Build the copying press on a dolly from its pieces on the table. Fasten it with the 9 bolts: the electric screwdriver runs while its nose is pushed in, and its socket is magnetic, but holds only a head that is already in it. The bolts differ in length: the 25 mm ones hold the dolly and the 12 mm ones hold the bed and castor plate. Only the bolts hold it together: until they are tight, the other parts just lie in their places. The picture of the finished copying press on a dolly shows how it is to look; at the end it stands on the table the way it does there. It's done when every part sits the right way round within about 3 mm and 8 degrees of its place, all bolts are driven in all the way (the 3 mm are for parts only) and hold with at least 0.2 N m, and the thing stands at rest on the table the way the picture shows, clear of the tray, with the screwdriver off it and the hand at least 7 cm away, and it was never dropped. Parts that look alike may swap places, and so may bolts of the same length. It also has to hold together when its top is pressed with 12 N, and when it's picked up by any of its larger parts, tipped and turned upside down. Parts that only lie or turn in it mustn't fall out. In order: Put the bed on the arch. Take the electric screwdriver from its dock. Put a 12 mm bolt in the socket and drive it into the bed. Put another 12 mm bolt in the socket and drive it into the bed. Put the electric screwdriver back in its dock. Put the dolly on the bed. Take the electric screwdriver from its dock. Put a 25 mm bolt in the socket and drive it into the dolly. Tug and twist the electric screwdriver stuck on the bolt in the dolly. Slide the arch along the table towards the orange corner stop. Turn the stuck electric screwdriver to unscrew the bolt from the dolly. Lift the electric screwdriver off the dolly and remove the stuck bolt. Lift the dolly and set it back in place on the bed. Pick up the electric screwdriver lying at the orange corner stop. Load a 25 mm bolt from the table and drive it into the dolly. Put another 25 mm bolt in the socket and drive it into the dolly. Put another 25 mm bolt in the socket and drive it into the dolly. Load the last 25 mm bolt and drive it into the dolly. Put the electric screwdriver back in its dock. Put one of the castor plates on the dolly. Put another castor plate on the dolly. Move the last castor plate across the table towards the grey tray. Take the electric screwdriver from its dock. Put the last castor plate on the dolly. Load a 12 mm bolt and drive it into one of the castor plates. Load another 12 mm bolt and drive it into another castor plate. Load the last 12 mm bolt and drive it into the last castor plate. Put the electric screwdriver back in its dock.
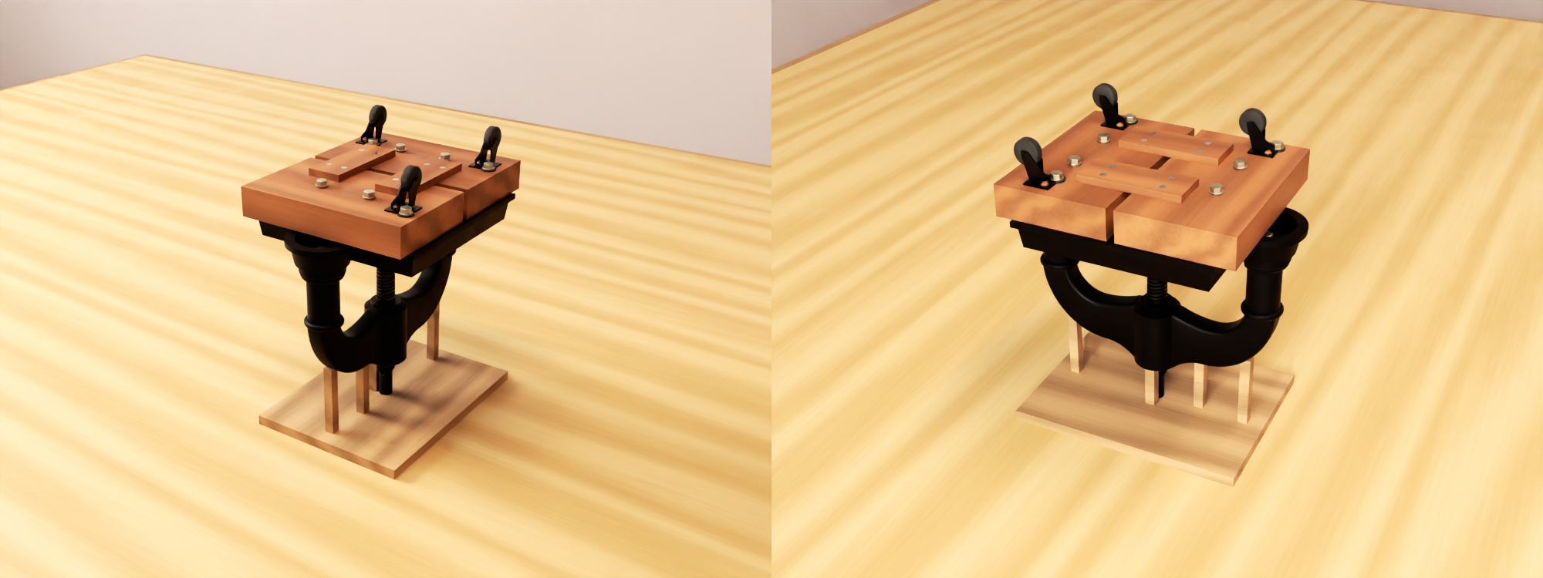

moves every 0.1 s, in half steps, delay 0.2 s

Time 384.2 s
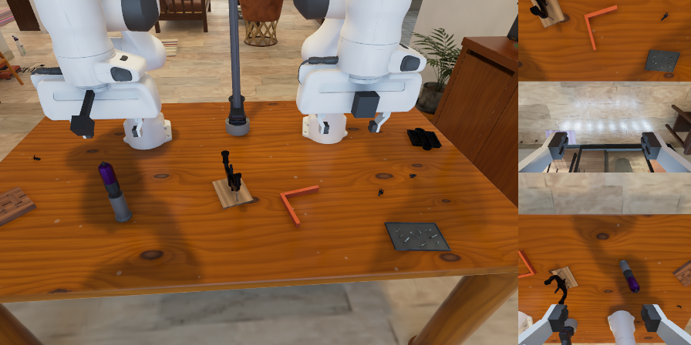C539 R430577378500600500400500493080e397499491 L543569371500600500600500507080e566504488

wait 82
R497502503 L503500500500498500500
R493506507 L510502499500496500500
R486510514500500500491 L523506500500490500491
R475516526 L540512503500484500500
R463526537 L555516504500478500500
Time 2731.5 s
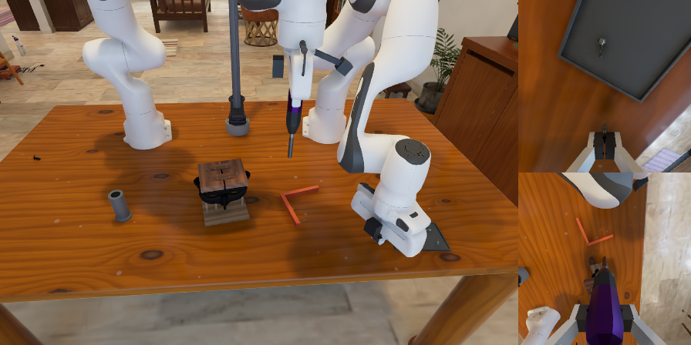C539 R521569404501600499497499400032e419513468 L581658379500600500550500413002e583524460

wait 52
L500498500
L500494500501500501500
L500488500503496503500
L497480500506490506500
L492474503510484510500
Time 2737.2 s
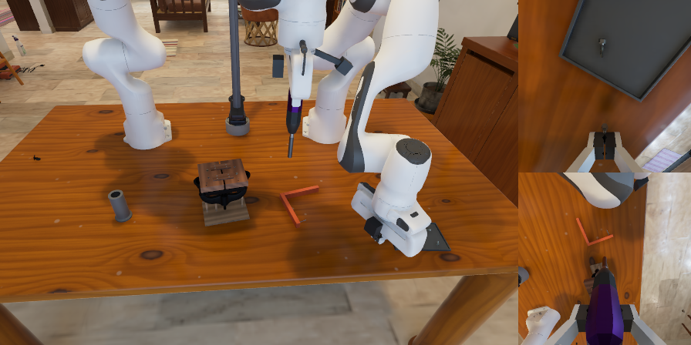C539 R521569404501600499497499400032e419513468 L581657379500600501550501414002e583524460

L487470504513480513500
L484470507516476513500
L477472509518474515500
L475472506521472515500
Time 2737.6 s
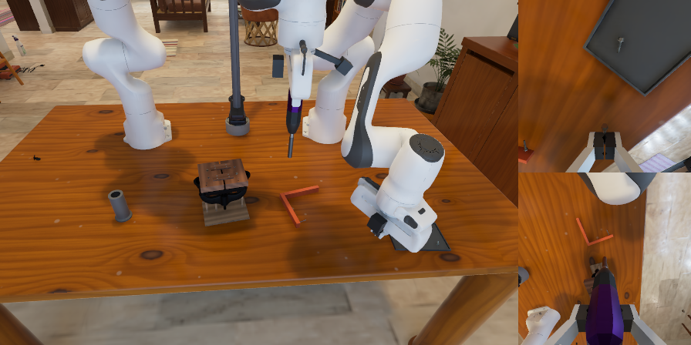C539 R521569404501600499497499400032e419513468 L579651380492599508561511421002e584522462

L473472507523472514500
L470474507521472513500
L470476510521472513500
L470478510524474513500
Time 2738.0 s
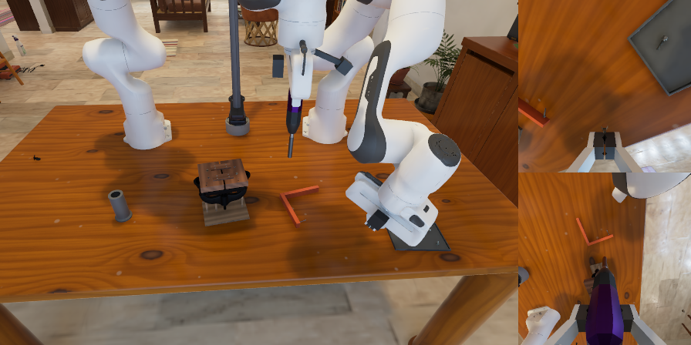C539 R521569404501600499497499400032e419513468 L574645381479596520574529439002e585521463

L470478510526474511500
L469480511527474510500
L468480510527474510500
L466482512528476508500
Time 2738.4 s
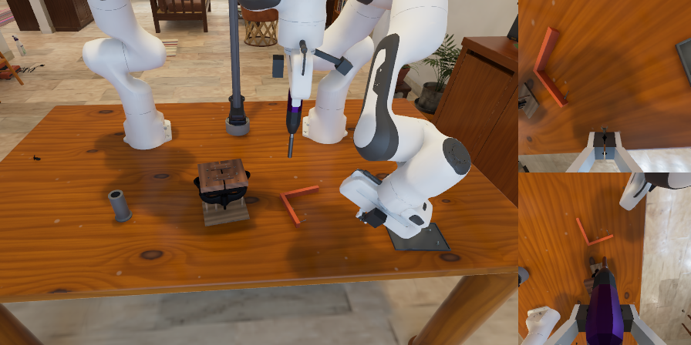C539 R521569404501600499497499400032e419513468 L567640384466589530581544462002e585521463

L468482513528478508500
L468482513530478507500
L469480511530478507500
L468480510530478507500
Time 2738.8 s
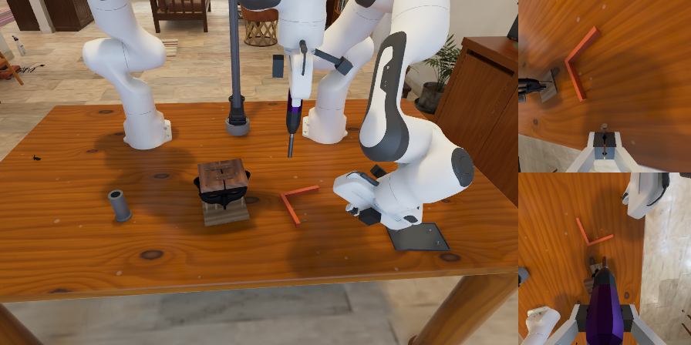C539 R521569404501600499497499400032e419513468 L560636386455579541583554487002e585523462

L466482512533480507500
L466482512534482505500
L466482512533482504500
L466482512533482504500
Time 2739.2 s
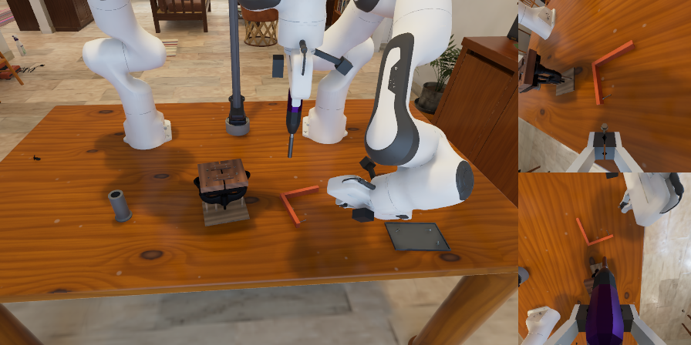C539 R521569404501600499497499400032e419513468 L552632389443565551580557517002e586526459

L465484513535484504500
L468484513535486504500
L468486513534486503500
L468486510535488501500
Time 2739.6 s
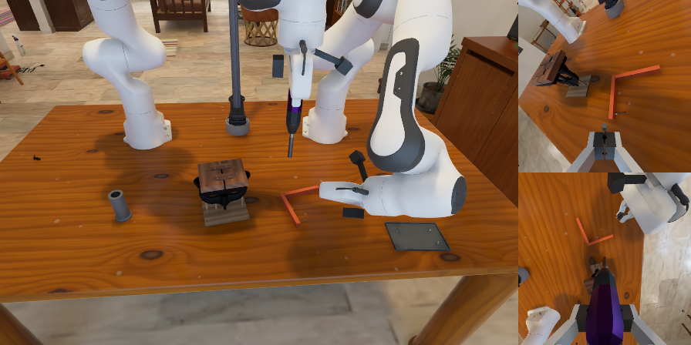C539 R521569404501600499497499400032e419513468 L545628391436552557576552539002e586528457

L466486512537488503500
L468486513537490503500
L470484513535490501500
L468484516537492500500
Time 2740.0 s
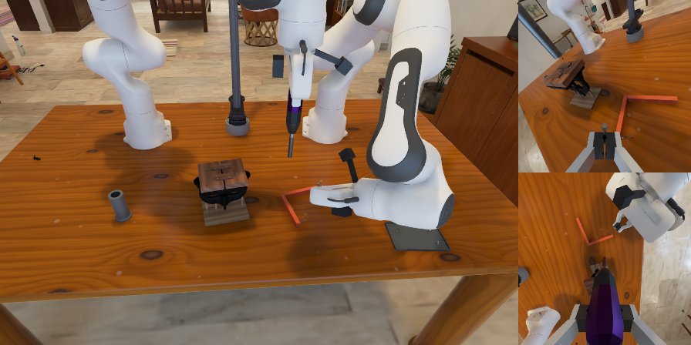C539 R521569404501600499497499400032e419513468 L538625394430535562571539558002e586532454

L468486516537494500500
L468486516538496501500
L468486516535496501500
L470486519533496501500
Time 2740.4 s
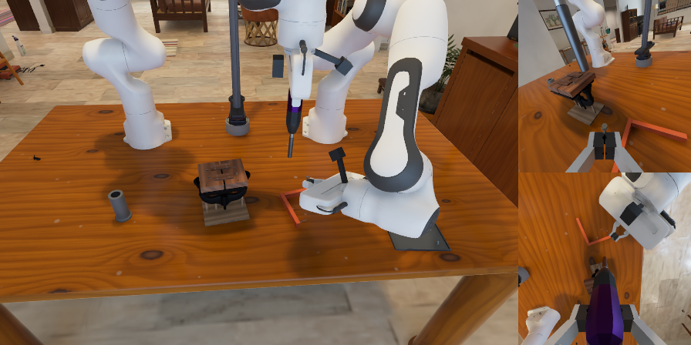C539 R521569404501600499497499400032e419513468 L531622397427518565568520570002e585535452

L469488523527498501500
L472490523521498501500
L475490520514500500500
L482492516507500499500
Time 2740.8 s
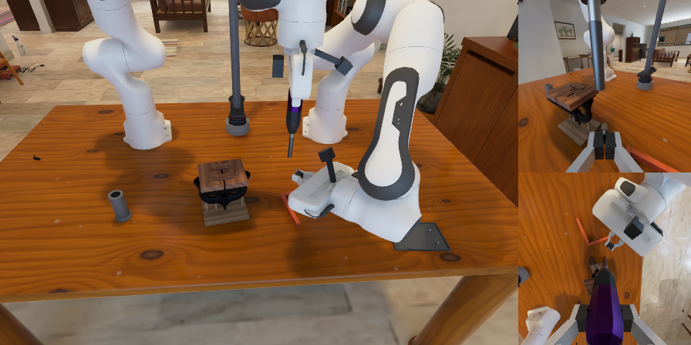C539 R521569404501600499497499400032e419513468 L525619402425503566566504575002e585537450

L487494510
L494498506
hold
hold
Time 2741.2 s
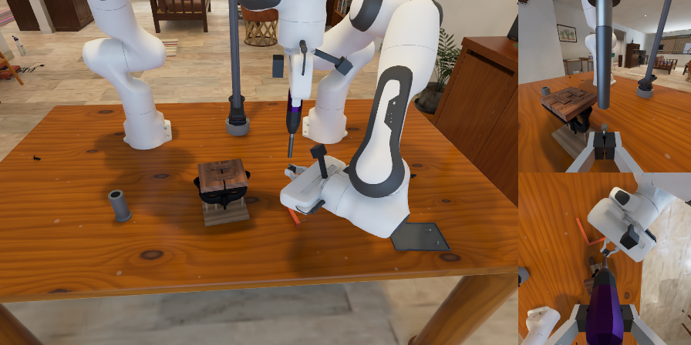C539 R521569404501600499497499400032e419513468 L521618405425500566566500575002e584536451

L500500500
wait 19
L500500500500500500509
hold
hold
hold
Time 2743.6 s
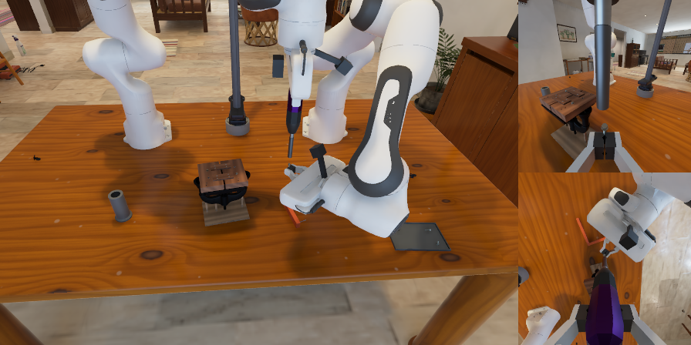C539 R521569404501600499497499400032e419513468 L521618405425500566566500575002e583536451

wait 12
R500500500
R501504501
R501510501
R501514501
R499518501
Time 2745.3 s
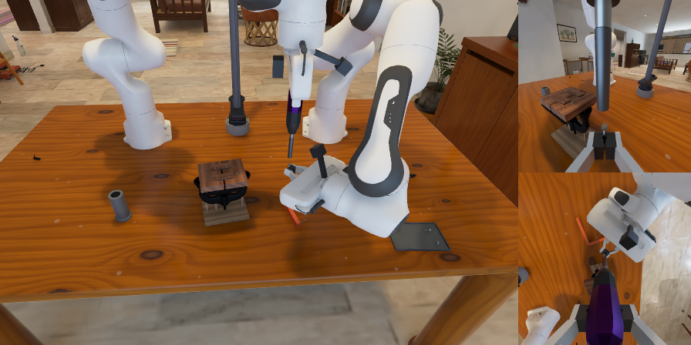C539 R521570404501600499497499400032e419513468 L521618405425500566566500575002e583536451

R499518501
R500514500
R501510499
R500510500
